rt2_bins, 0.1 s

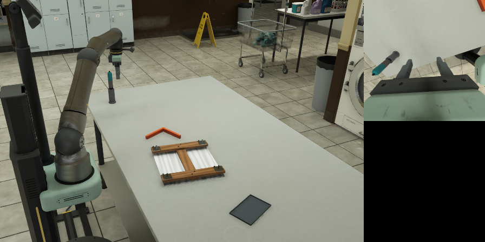R 383 545 255, 0 1 -100, -26 -97 -1, 64. Base. Camera -30 -1322 919, 35 82 -45, 92 -39 0

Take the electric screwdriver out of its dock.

0 128 128 128 128 128 128 106 128 152 128
